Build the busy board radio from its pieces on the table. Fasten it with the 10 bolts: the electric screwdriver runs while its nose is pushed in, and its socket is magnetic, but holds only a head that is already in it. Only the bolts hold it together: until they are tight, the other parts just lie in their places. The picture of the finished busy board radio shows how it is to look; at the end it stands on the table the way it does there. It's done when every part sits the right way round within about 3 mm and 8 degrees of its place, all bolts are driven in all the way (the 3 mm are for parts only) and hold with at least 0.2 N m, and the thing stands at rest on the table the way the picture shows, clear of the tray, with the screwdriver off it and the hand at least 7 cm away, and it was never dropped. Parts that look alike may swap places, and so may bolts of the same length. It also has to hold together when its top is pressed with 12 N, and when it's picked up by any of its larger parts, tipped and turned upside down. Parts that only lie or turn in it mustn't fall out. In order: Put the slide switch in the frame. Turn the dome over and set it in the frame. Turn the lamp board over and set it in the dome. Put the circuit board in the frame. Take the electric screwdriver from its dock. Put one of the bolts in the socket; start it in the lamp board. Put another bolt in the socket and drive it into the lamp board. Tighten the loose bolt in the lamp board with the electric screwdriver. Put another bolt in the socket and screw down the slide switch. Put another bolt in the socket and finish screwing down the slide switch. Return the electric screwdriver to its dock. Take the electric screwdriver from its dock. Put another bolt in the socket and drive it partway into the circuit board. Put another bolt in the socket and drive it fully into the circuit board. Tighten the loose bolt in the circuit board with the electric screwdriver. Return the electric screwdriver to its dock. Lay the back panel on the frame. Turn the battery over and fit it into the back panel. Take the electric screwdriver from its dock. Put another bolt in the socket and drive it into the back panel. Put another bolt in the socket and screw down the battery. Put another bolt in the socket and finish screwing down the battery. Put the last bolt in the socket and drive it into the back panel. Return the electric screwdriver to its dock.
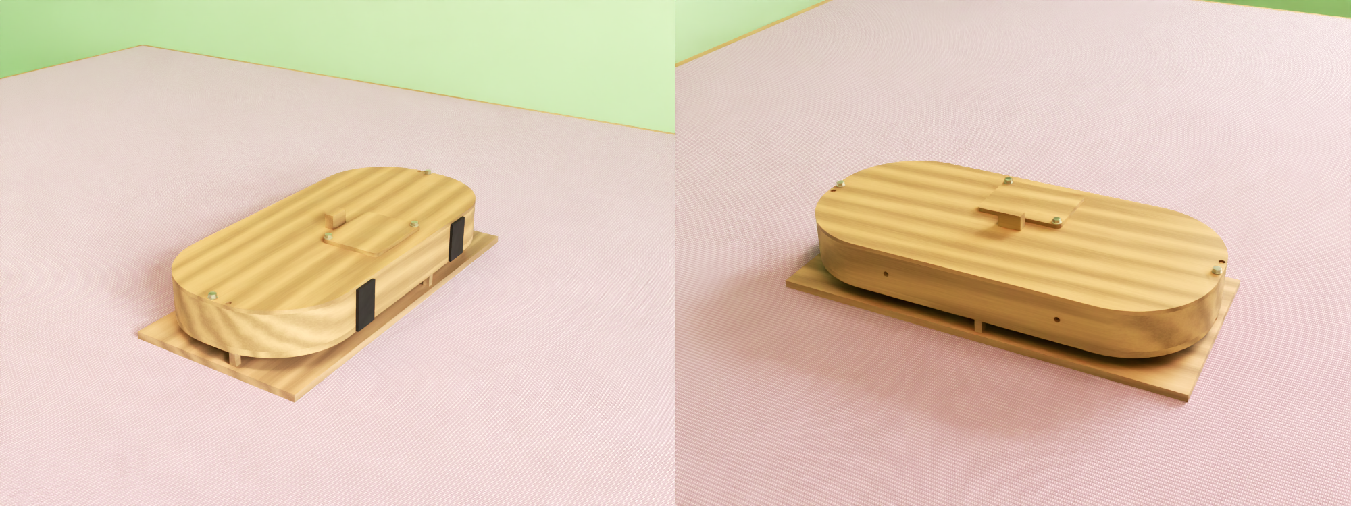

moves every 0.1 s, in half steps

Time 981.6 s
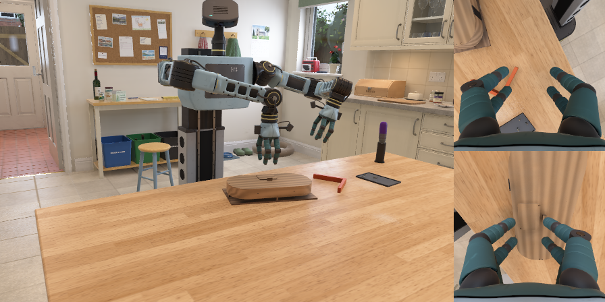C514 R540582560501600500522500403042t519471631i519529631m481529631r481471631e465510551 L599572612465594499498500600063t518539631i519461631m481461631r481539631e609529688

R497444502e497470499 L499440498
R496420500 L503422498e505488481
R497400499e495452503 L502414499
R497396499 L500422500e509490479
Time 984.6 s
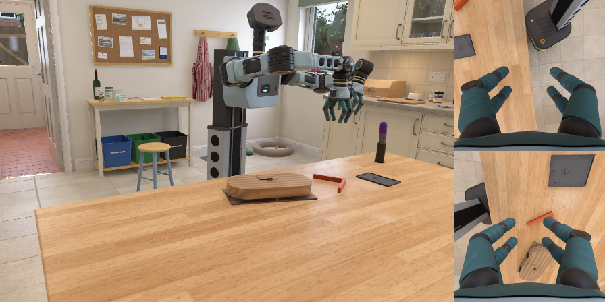C514 R616553615501600500558500419042t519471631i519529631m481529631r481471631e546497576 L652552686468594485459501591063t518539631i519461631m481461631r481539631e633524755

B507514519
B513527536
B519539552
B520544557
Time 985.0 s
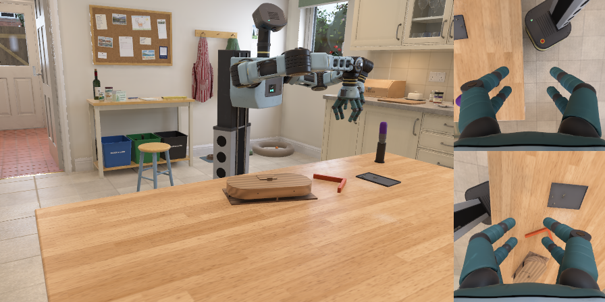C514 R630553625501600501565500424042t519471631i519529631m481529631r481471631e567497584 L658551699470594484451500587063t518539631i519461631m481461631r481539631e635525770

B519540551
B513528537
B507513519
B506509515
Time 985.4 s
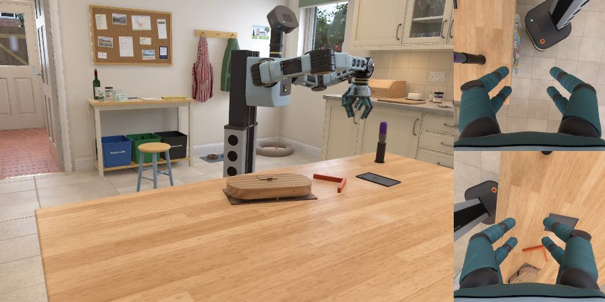C514 R649553647501600500573500432042t519471631i519529631m481529631r481471631e589497595 L669552723472594479442501581063t518539631i519461631m481461631r481539631e637524789

B513517526
B522529544
B527537555
B527538556
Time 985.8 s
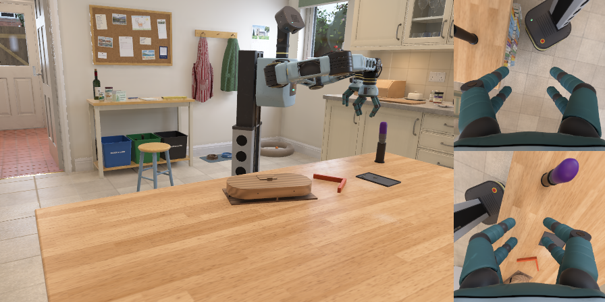C514 R665553663501600501580500440042t519471631i519529631m481529631r481471631e612497608 L677552741474594477433500575063t518539631i519461631m481461631r481539631e638525804

B523531546
B514519529
hold
hold
